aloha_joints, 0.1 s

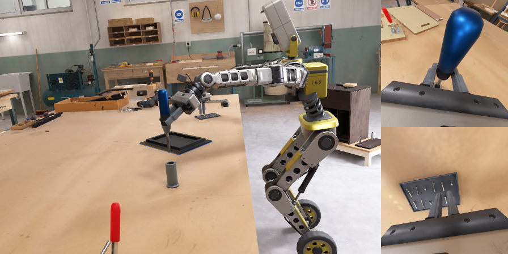R joints 83 37 -87 62 -94 86 -98, 566 -286 38, 0 0 -100, 84 54 0, 13. L joints 112 64 -117 41 -99 37 24, 575 736 247, 65 54 -54, 64 -77 0, 35. Torso joints 305. Base. Camera 317 1846 521, 15 -95 -26, -99 -13 -8
[1.954, 1.121, -2.050, 0.713, -1.724, 0.646, 0.425, 0.31, 1.444, 0.650, -1.521, 1.076, -1.646, 1.502, -1.709, 0.12, 0.305, 0.000, 0.000, 0.000]

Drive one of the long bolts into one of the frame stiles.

[1.959, 1.123, -2.052, 0.720, -1.733, 0.647, 0.434, 0.22, 1.444, 0.652, -1.521, 1.078, -1.646, 1.501, -1.708, 0.12, 0.305, 0.000, 0.000, 0.000]
